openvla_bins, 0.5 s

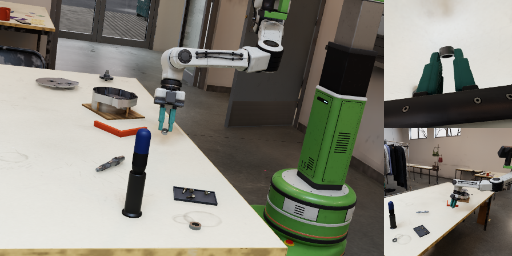R -86 -2 1741, -13 99 -5, 98 13 15, 21. Base. Camera 553, 17 -95 -27

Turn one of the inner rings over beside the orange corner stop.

114 119 149 190 95 131 49 128 128 128
